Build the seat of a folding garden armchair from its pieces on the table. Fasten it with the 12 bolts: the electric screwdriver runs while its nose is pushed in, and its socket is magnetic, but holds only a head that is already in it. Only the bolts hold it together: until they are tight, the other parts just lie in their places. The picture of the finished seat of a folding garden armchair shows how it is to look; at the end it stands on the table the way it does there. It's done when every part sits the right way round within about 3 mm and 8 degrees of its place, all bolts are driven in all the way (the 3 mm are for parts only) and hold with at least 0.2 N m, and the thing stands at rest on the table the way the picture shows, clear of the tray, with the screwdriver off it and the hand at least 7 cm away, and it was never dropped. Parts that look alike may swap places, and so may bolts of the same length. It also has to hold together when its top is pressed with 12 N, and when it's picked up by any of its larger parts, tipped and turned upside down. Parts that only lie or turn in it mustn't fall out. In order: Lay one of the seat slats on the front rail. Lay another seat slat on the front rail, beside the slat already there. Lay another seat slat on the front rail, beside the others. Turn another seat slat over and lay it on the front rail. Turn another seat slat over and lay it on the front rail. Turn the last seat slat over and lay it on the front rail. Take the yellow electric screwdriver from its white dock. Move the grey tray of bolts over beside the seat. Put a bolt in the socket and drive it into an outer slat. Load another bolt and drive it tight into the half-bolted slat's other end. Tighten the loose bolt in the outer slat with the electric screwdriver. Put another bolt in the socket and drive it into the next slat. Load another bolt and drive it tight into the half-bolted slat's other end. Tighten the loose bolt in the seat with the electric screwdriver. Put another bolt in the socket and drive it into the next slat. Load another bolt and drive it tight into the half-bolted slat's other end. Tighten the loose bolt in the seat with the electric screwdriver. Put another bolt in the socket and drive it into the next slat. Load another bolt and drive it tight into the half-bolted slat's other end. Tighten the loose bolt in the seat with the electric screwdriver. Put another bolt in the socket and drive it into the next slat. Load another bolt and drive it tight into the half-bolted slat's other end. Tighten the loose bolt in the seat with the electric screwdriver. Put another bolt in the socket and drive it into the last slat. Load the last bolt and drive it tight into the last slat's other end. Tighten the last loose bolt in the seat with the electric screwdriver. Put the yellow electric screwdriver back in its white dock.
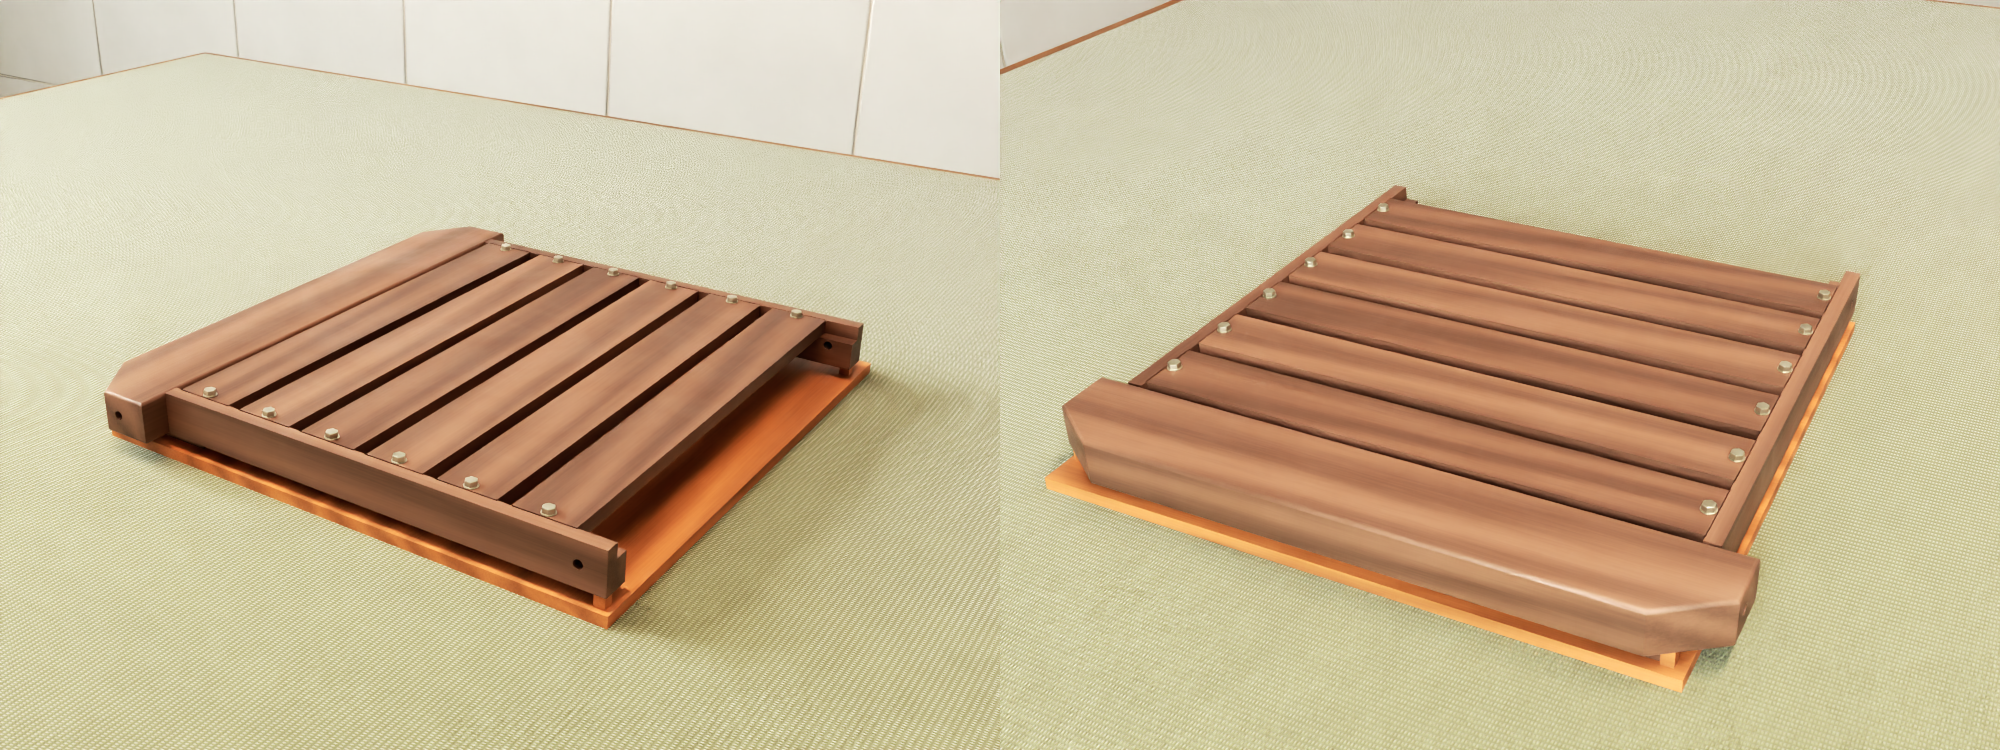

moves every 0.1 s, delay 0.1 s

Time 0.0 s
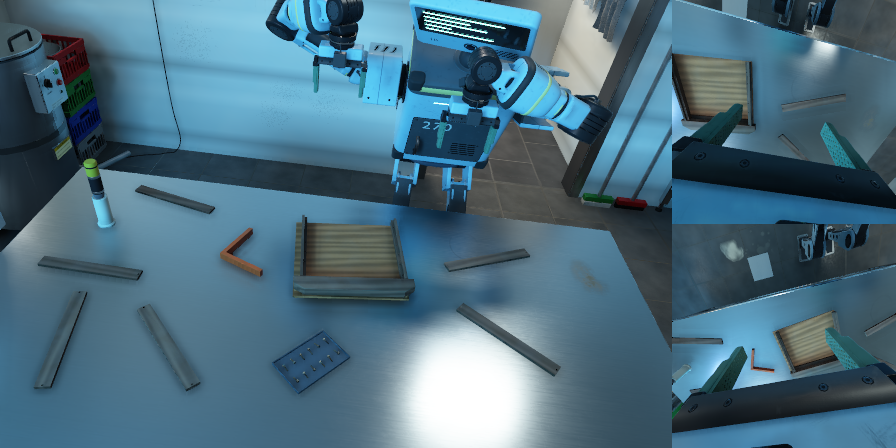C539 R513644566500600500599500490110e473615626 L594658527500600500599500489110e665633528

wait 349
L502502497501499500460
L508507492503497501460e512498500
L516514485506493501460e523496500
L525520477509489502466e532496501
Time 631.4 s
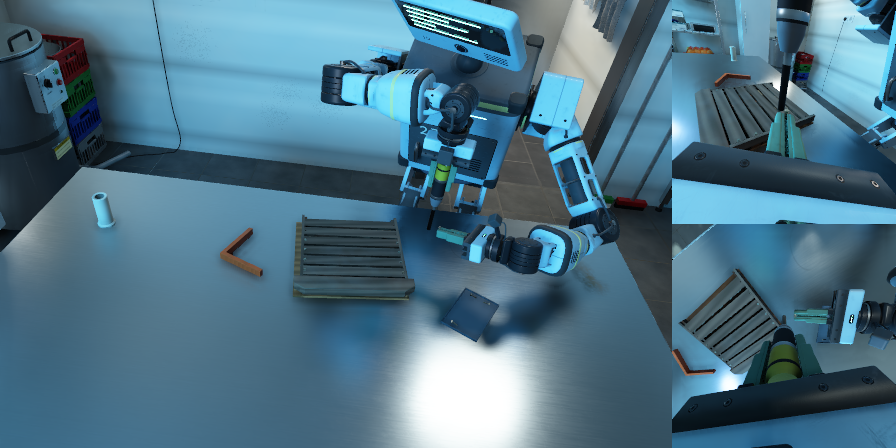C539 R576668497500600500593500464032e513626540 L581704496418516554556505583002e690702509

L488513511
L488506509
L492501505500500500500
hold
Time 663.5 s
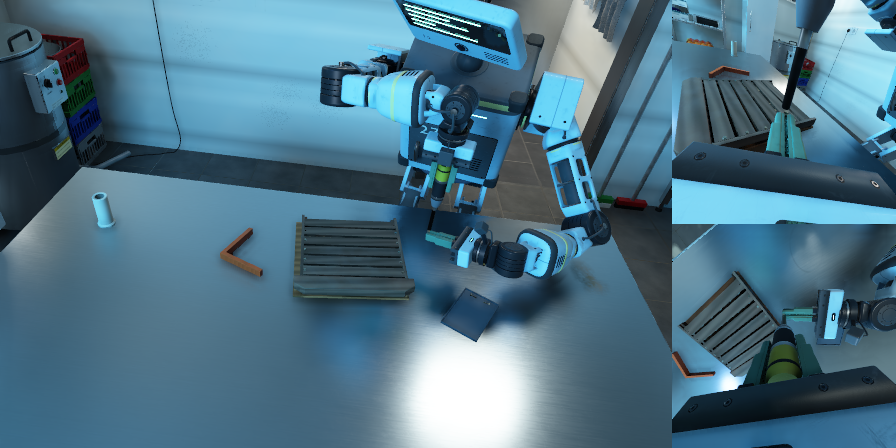C539 R577670499500600500593500464032e513626540 L576708499417515553554501584002e687705510

R500503500 L500499500
R500501498
R501500498
hold
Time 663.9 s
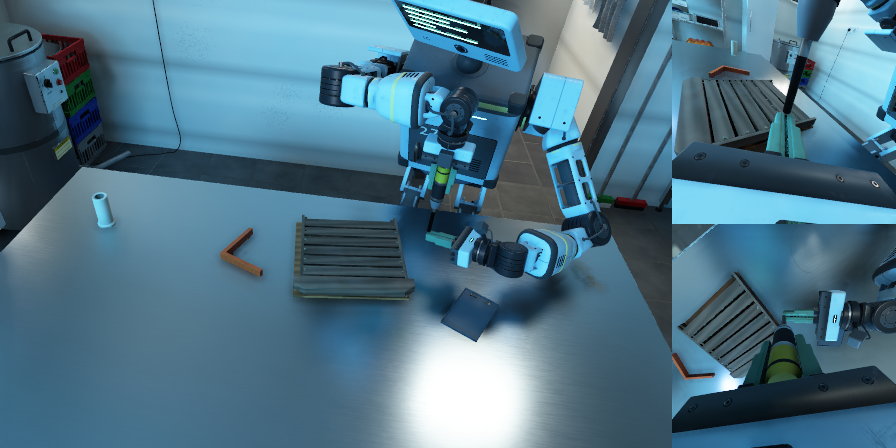C539 R577671498500600501593500464032e513627540 L576708499417516553554501584002e687705510

R502500501
R501501502
R501501502
R499501502
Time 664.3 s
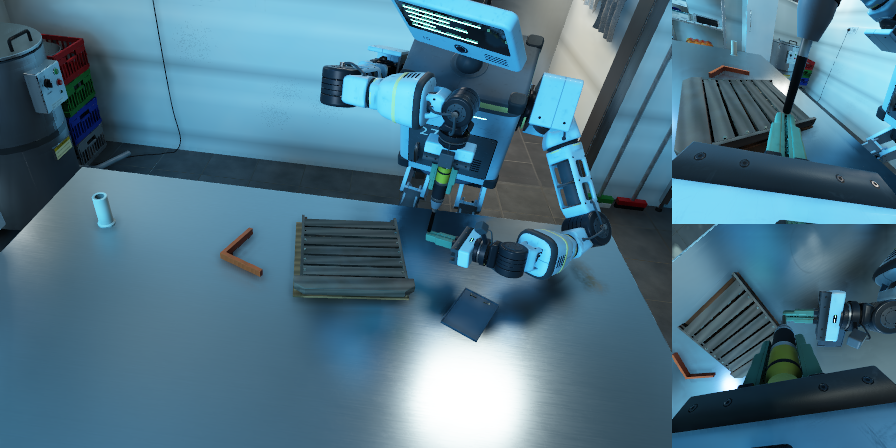C539 R577671499500600500593500464032e513626540 L576708499417516553554501584002e687705510

hold
R498501500
R498501499
R498501498
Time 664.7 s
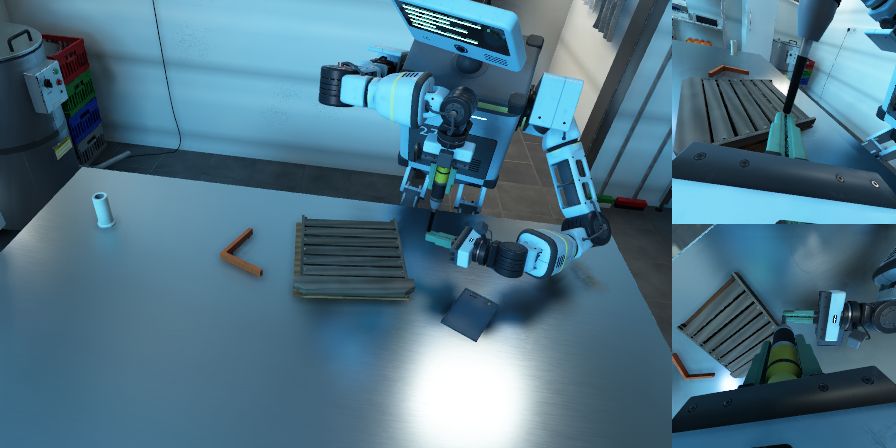C539 R576671499501600500593499464032e512627540 L576708499417516553554500584002e687705510

R499501499
R501502500
R502503500
R501505500
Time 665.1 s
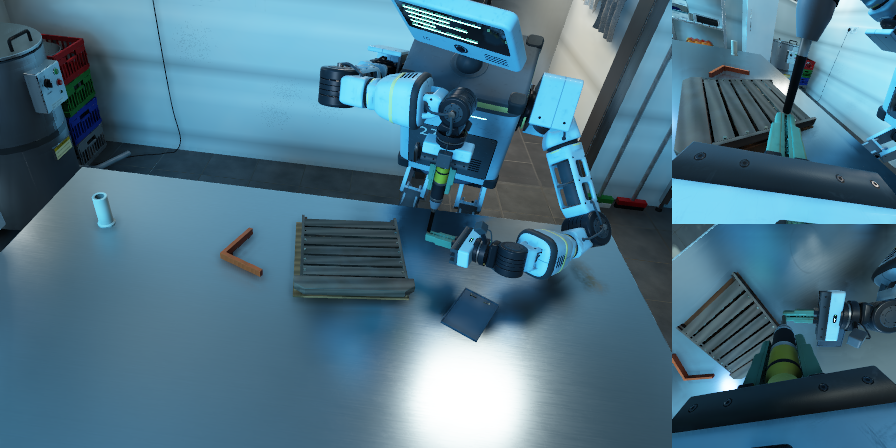C539 R576671499501600500593500464032e512627540 L576708499417516553554501584002e687705510

R500506499
hold
R500504500
hold
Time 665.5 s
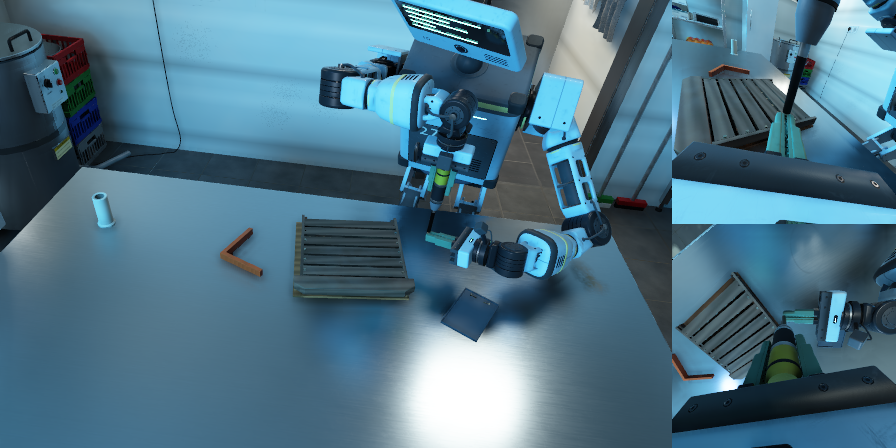C539 R577672499500600501593500464032e512628540 L576708499417516553554500584002e687705510

R500501500
R500498499
R500498500
hold
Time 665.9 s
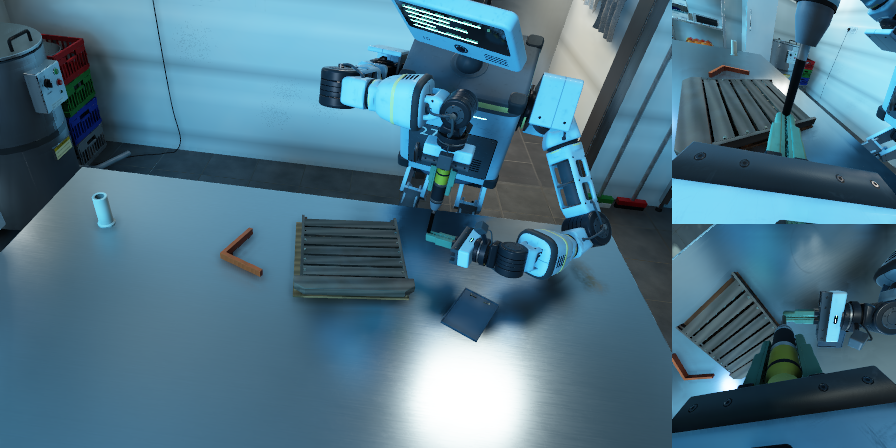C539 R577672499500600501593500464032e513627540 L576708499417516553554501584001e687705510

hold
hold
R500500499
hold
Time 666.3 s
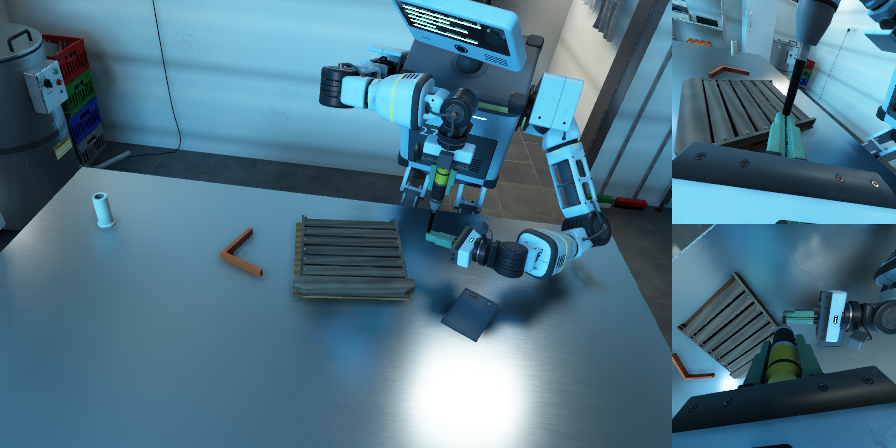C539 R577672499500600500593500464032e513627540 L576707499417515553554501584001e687705510

hold
hold
hold
hold
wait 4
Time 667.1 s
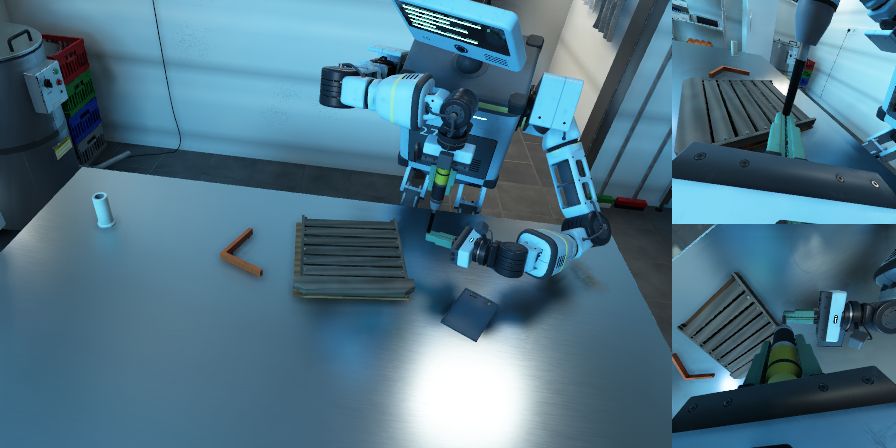C539 R577672499500600501593500464032e513627540 L576708499417515553554501584001e687705510

hold
hold
L500500501500500500510
hold
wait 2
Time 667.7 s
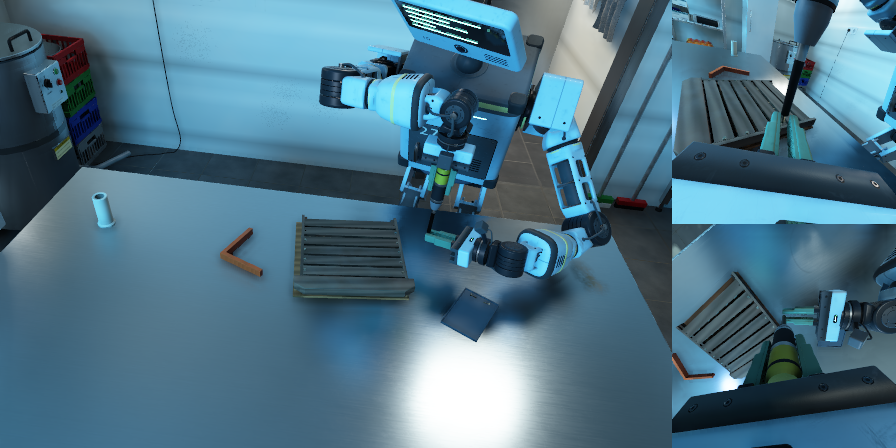C539 R577672499500600500593500464032e513627540 L576707499417515553554501584011e687705510

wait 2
R500495500
R500488500
R493485502
R481488504
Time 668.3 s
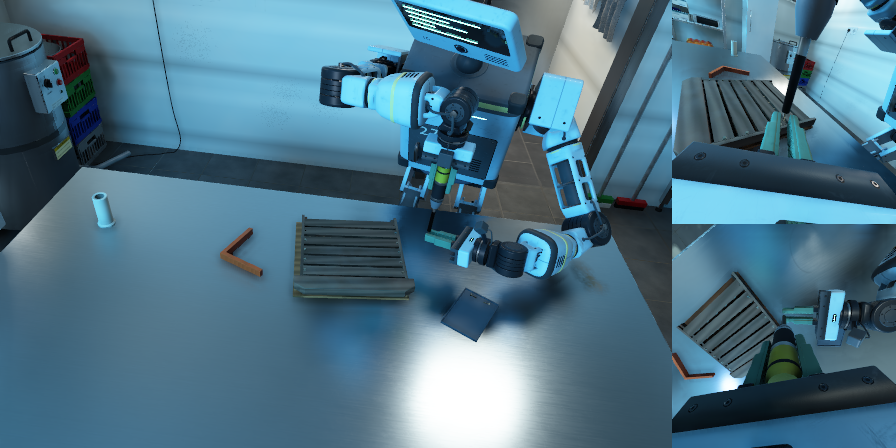C539 R576669499500600500593500464032e512626540 L576707499417515553554500584011e687705510

R467495507e473498514 L503500498
R456502510 L509499494
R450506512 L514499490495503501500
R448508513 L516502489487506503500
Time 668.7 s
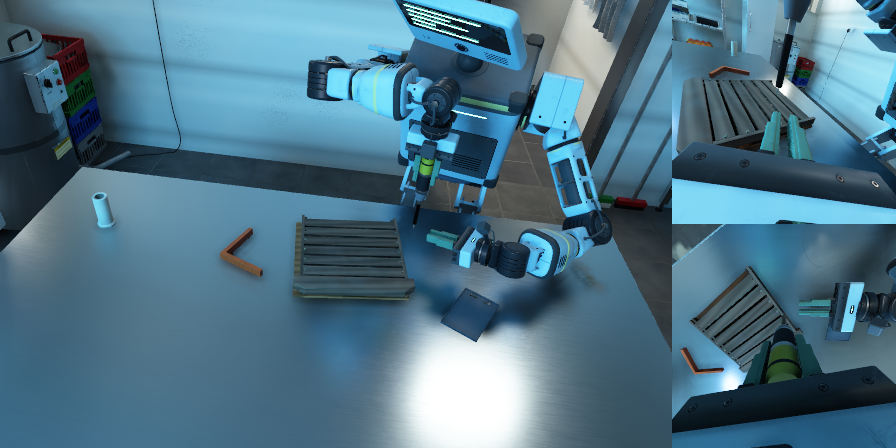C539 R561668502501600500593499464032e498627548 L579707498417516553554501584011e689704510

R448507512e462507530 L516503488477510506500
R448508511 L515506489469514507500
R448507511 L513507490464517508500
R448508512 L511509490462519509500
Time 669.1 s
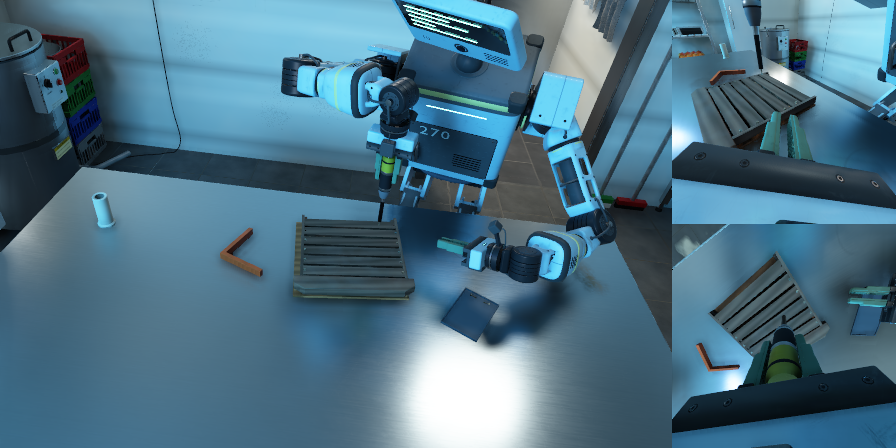C539 R539672507501600500593499464032e483632562 L585709493424529559565535567011e688700506

R448508512 L511510490463521509500
R448509512e476508534 L512510490464522508500
R448509512 L513509489465524508500
R449508511 L514509488465526508500
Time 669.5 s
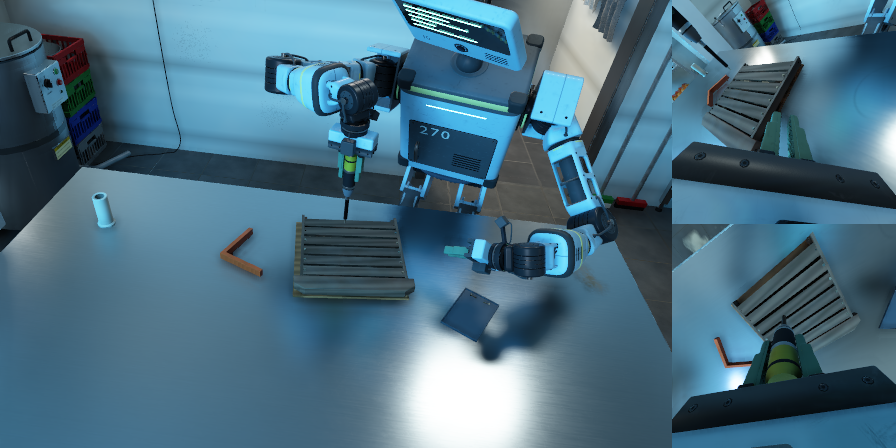C539 R514676513501600500593499464032e472636577 L591713488439555557571570508011e685695502

R454509511 L514510488467527507500
R462507509 L514508487468528506500
R473509506 L514509488469530505500
R484511503 L514509487470532504500
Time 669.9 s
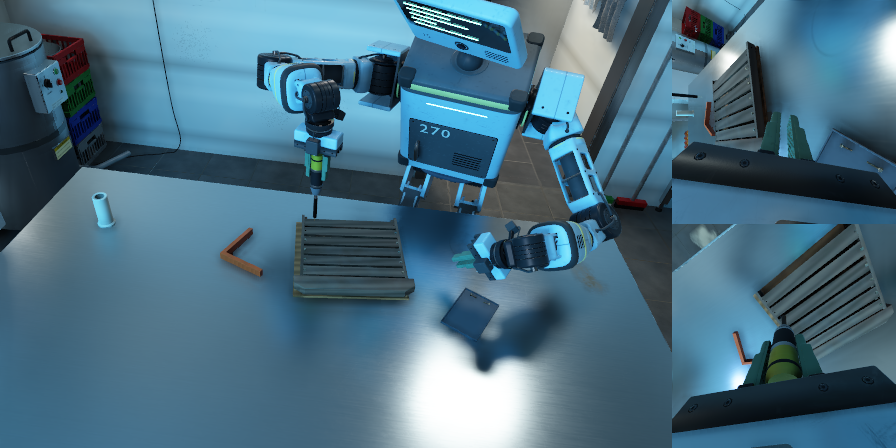C539 R497680518501600500593499464032e467640587 L597718482455575548553566447011e684691499

R493509502 L514508487471533503500
R499504501 L515508486473534501500e502488491
Re500497501 L516508487475535499500
L516507486476536498500
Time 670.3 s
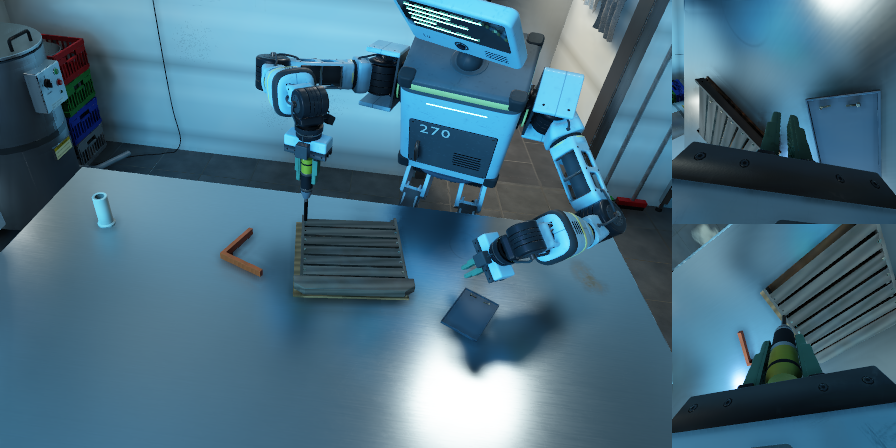C539 R496683518500600500593500464032e467641588 L603722477474591532514537408011e684686496

R500498499 L516506486477537497500
L516508487479538494500
R500499500 L514506486482536493500
L513507487484532493500
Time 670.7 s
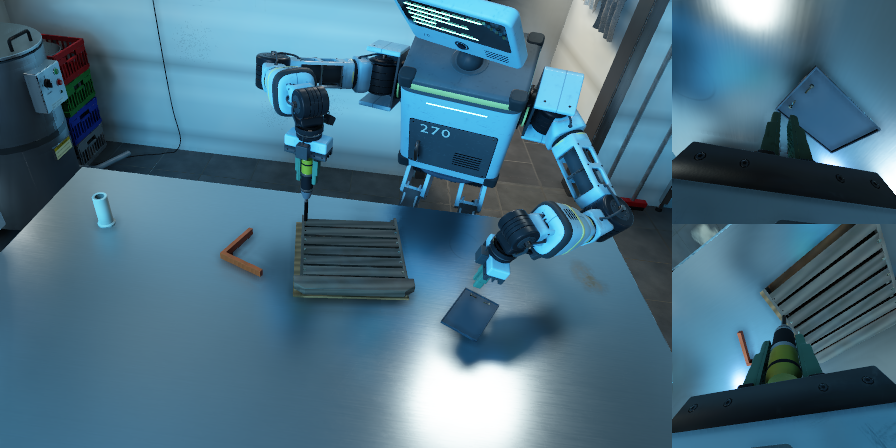C539 R495683518500600500593500464032e467640588 L609724471490599514468510406011e684681494

L511510491488524494500
L506511495493514497500
L503510498497506499500
hold
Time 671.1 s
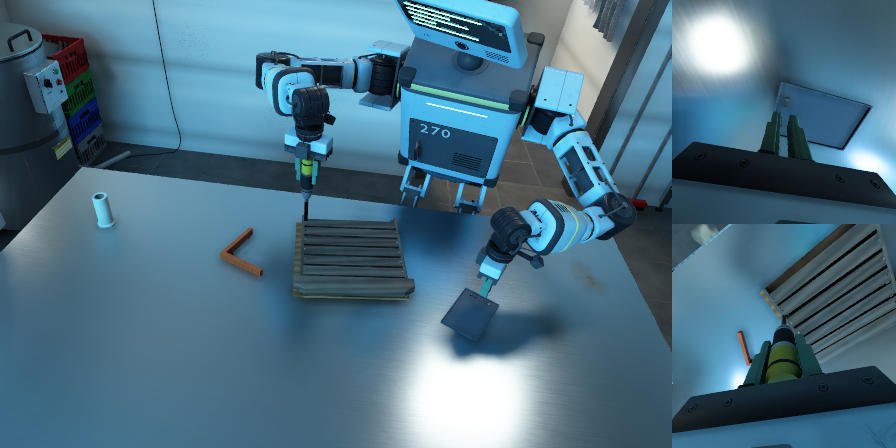C539 R495683518500600500593500464032e467640588 L613729468500600500441500419011e685680494

L500501500
hold
L500500500500500500500
hold
hold
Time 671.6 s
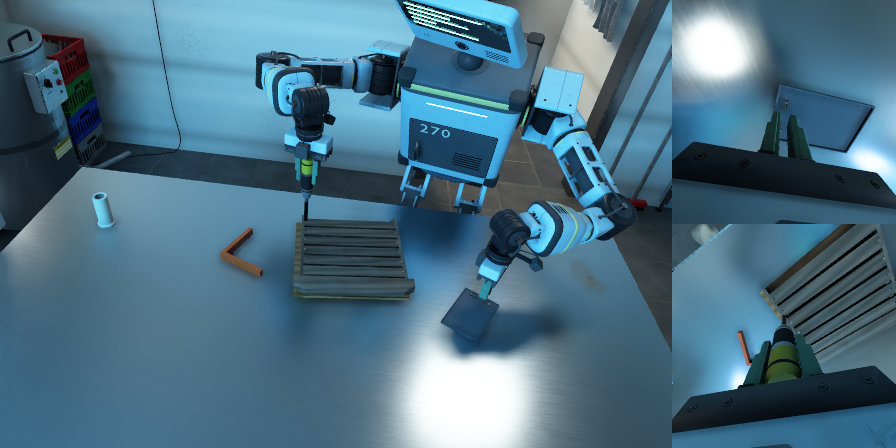C539 R495683518500600500593500464032e467640588 L613729468500600500441500419011e685681494

hold
hold
hold
hold
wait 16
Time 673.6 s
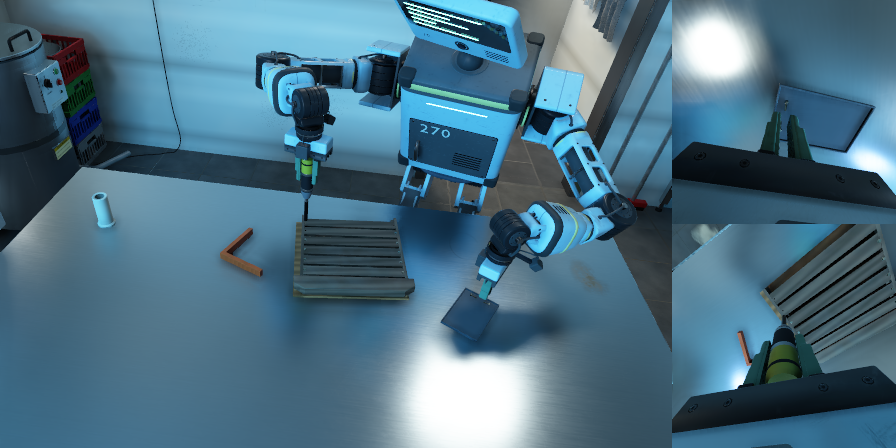C539 R495683518500600500593500464032e467640588 L613729468500600500441500419011e685681494

hold
hold
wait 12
R500500500 L500500500500500500497
R500506503 L501504499
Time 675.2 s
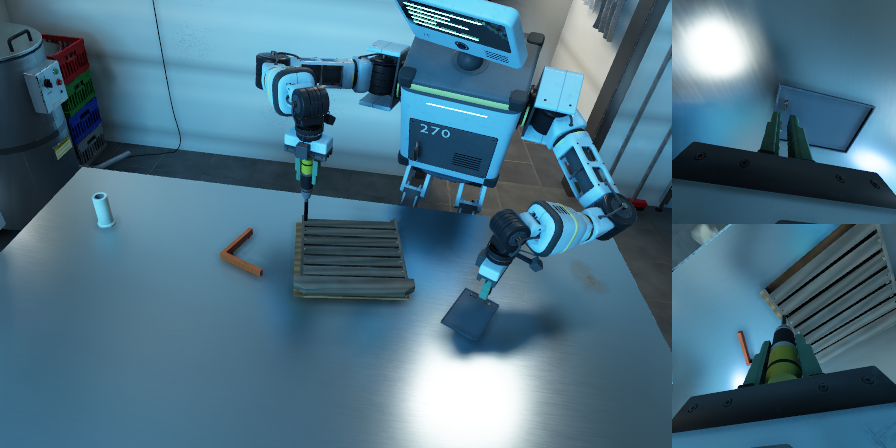C539 R495684518500600500593500464032e467640588 L613729468500600500441500419006e685681494

R500513505 L502509498
R500515505 L502512498
R501513503 L502511499
R501509501 L501509500
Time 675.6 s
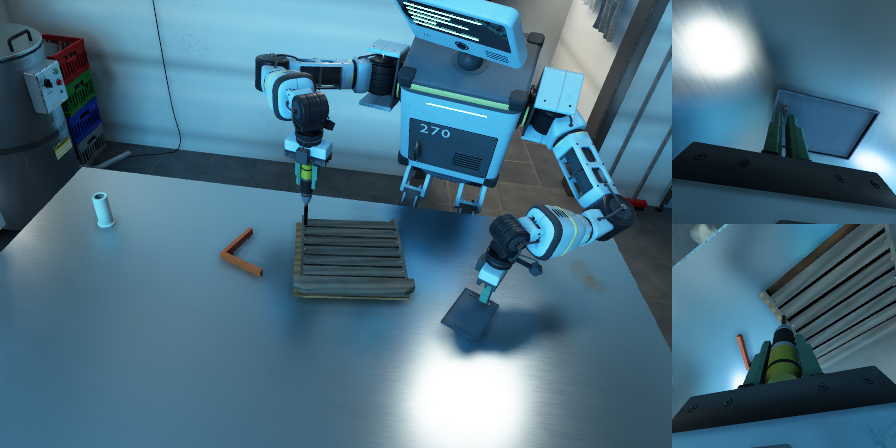C539 R496689520500600500593500464032e466643590 L614733467500600500441500419006e685682495

R500506500 L501507500
L500504500
R500501500 L500502500
hold
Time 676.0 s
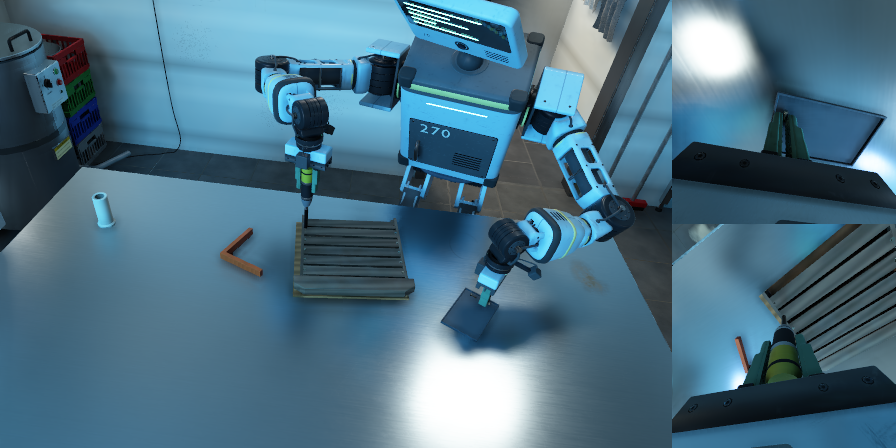C539 R496691520500600500593500464032e466644590 L614735467500600500441500419007e686683495

R500499500 L500501500500500500497
hold
hold
hold
L500501500500500500497
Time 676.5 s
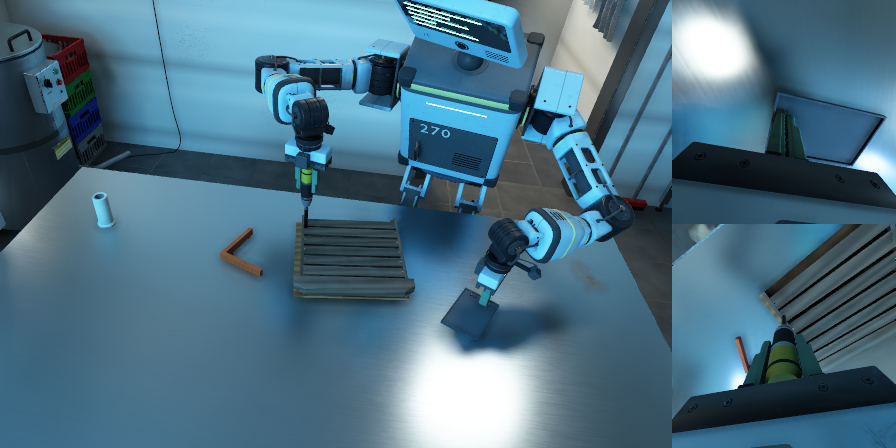C539 R496691520500600500593500464032e466644590 L614735467500600500441500419001e685683495

hold
hold
L500501500500500500504
hold
hold
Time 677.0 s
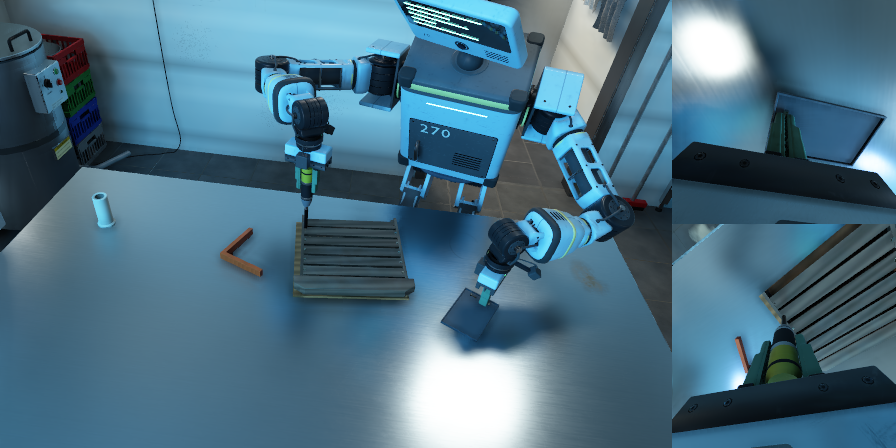C539 R496691520500600500593500464032e466644590 L614735467500600500441500419002e685683495

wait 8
R500500500
R500501500
R500502500
R500503500
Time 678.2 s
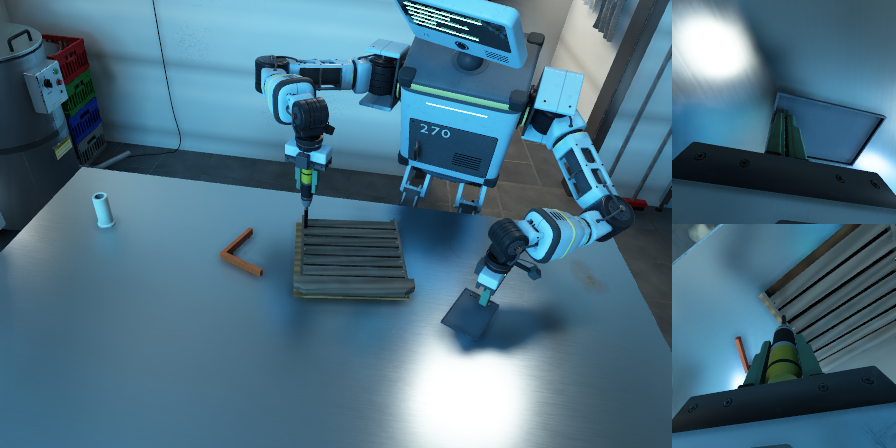C539 R496692520500600500593500464032e466644590 L614735467500600500441500419002e685683495

R500502499
R500501498
R500501497
R500501496
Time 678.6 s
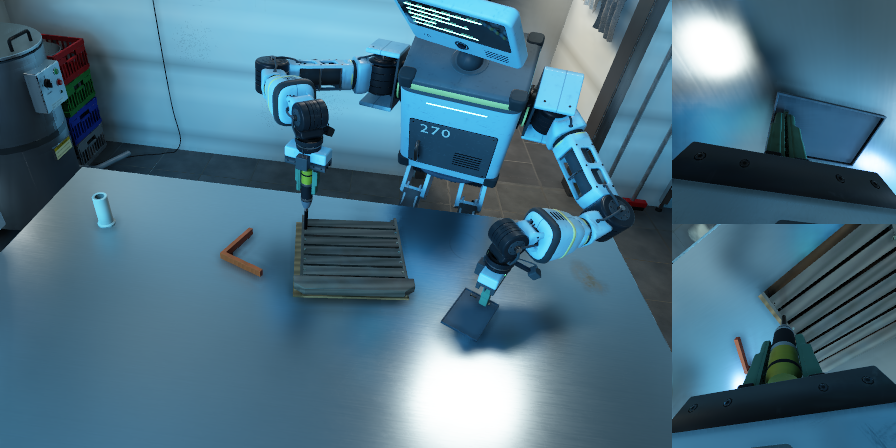C539 R496692519501600500593500464032e466644590 L614735467500600500441500419002e685683495

hold
R500500500
R500500502
hold
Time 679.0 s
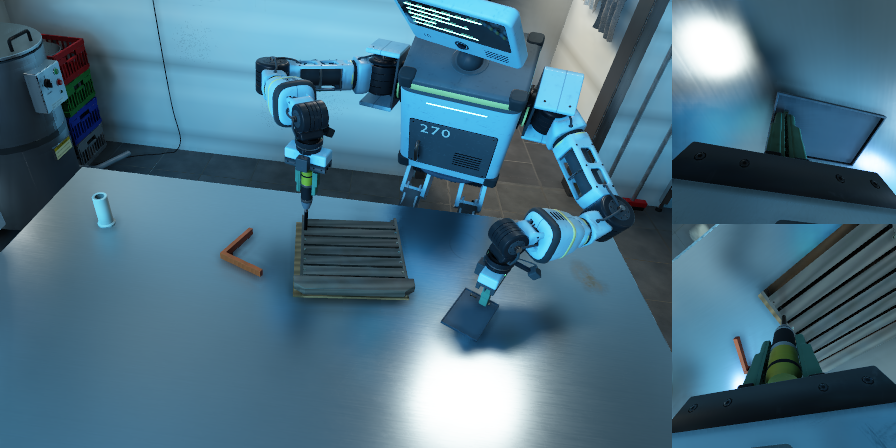C539 R496692519501600500593500464032e466644590 L614735467500600500441500419002e685683495

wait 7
R500500500
hold
hold
hold
hold
R500501500
R500504500
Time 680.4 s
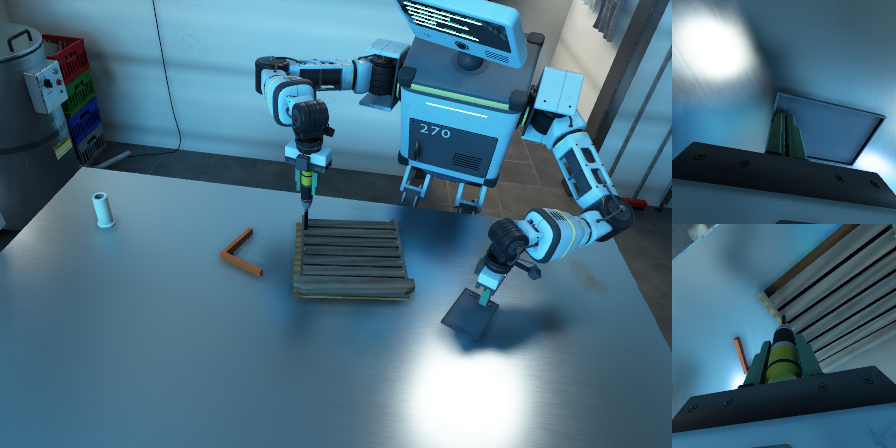C539 R496692519501600500593500464032e466644590 L614735467500600500441500419002e685683495

R500506500
hold
R500505500
hold
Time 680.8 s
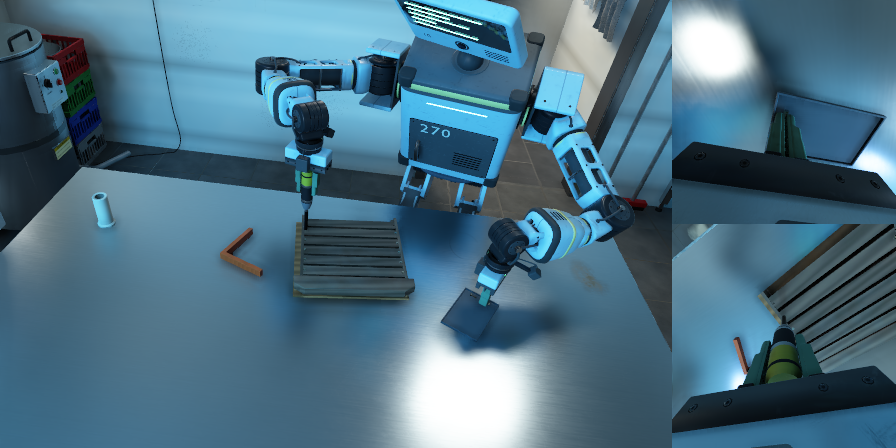C539 R496693519500600500593500464032e466645590 L614735467500600500441500419002e685683495

hold
hold
hold
hold
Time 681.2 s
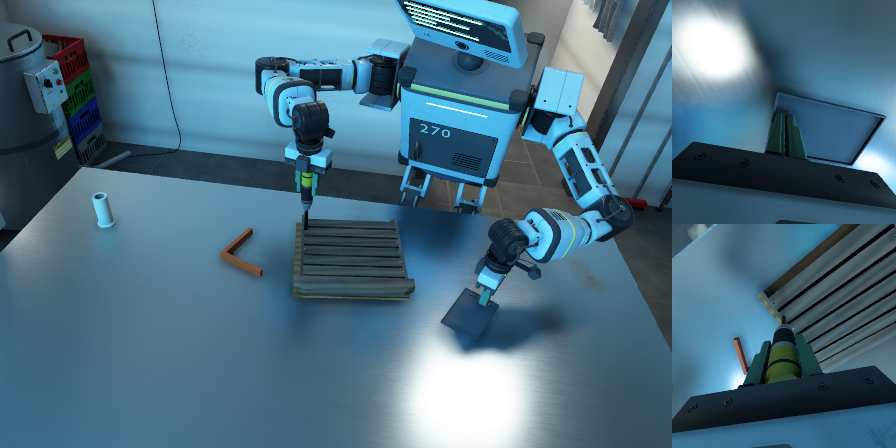C539 R496693519500600500593500464032e466645590 L614735467500600500441500419002e685683495

hold
hold
hold
hold
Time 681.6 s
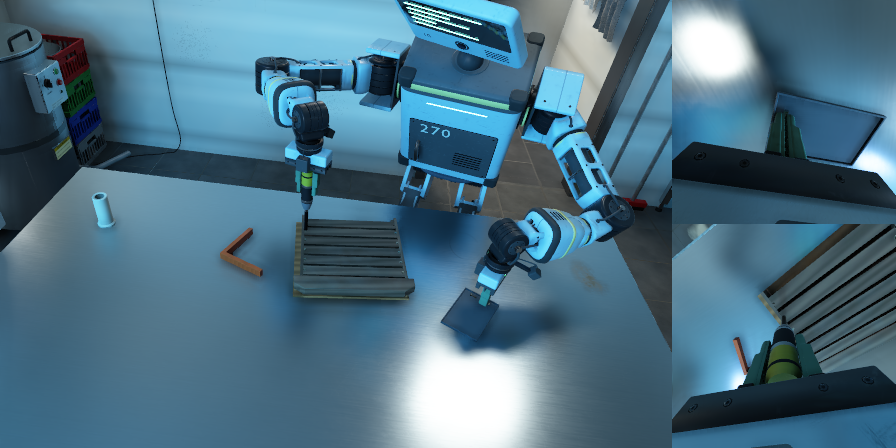C539 R496693519500600500593500464032e466645590 L614735467500600500441500419002e685683495

hold
hold
hold
hold
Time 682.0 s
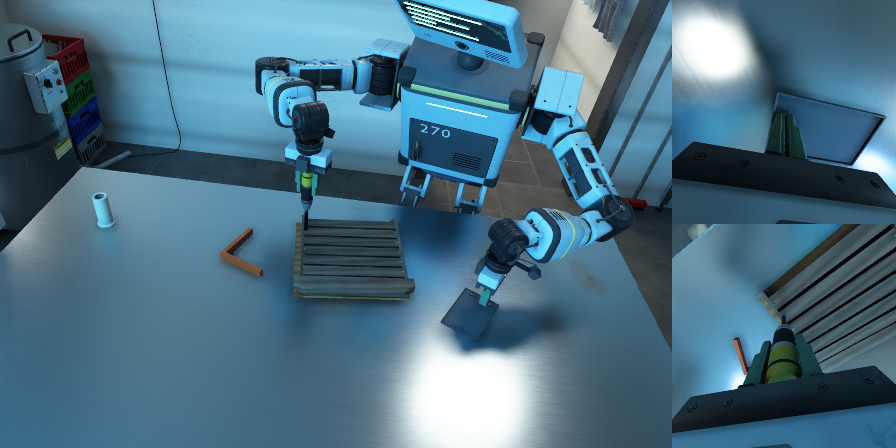C539 R496693519500600500593500464032e466645590 L614735467500600500441500419002e685683495

hold
L500495500
R500504499 L499486500501499500500
L496481502504492502500
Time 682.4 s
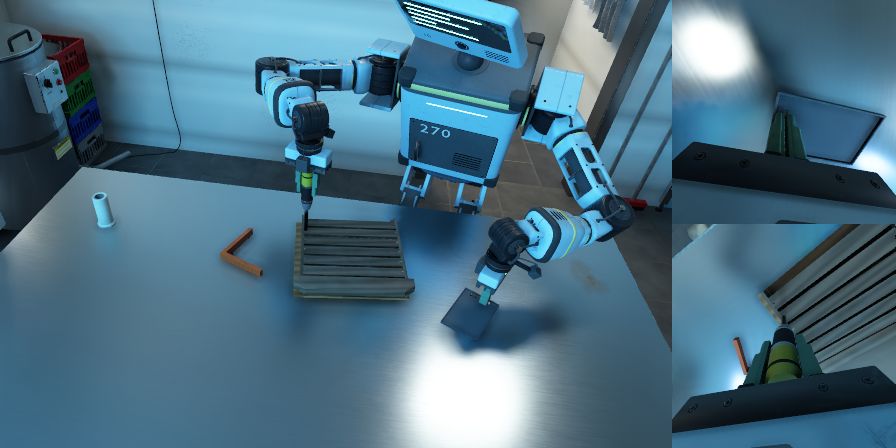C539 R496694519500600500593500464032e466645590 L614733467500600500442500419002e685682495

R500504500 L490482507508481505500
R500504500 L485486512513471507500
L481489515517463508500
L479491516520460508500
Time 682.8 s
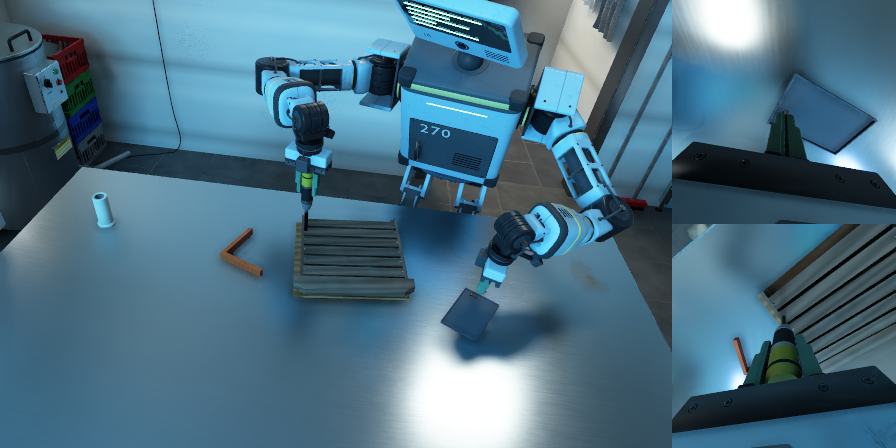C539 R496694519500600500593500464032e466645590 L608726472487598515477512403002e684684495

L479492517522460506500e499511505
R500504500 L480492516524461504500
L480491516526461502500
L480491516528462500500
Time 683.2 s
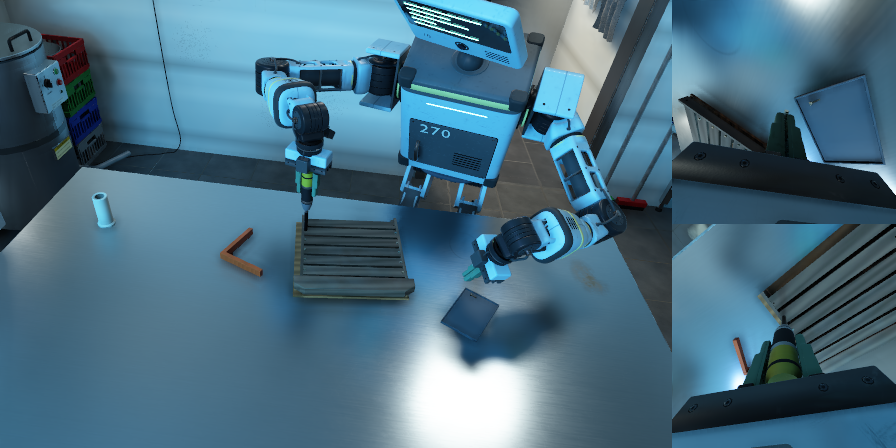C539 R496694519500600500593500464032e466645590 L598722480464586537537549421002e683689497

L480491515530464499500
R499504500 L481491515531466498500
L482491515533467496500
L483490515534469495500
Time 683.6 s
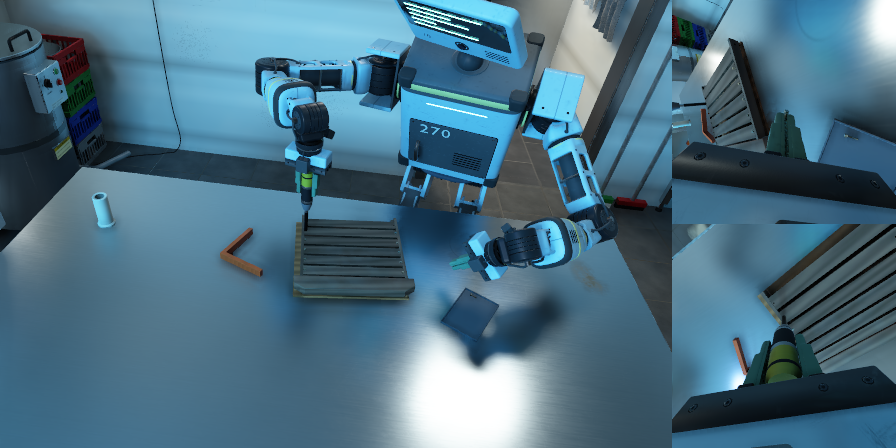C539 R496694519500600500593500464032e466645590 L591718486448570549564570469002e682695501

R500504500 L483490515536471494500e502511510
L483489515537473493500
L483489515538475493500
L483490515540477492500
